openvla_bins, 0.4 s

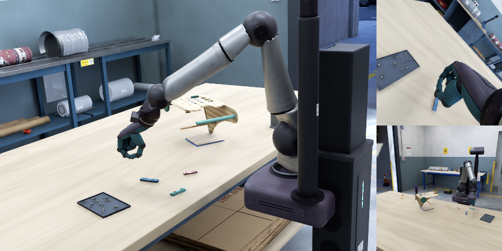R -180 108 1521, 6 96 28, -89 -7 45, 0, tips 18 40 106, 19 52 108, 7 45 62, -10 43 56, -22 42 51. Base. Camera 622, -6 -96 -28

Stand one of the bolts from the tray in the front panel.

147 77 176 128 128 128 0 128 128 128 128 128 128 128 128 128 128 128 128 128 128 128 128 128 128
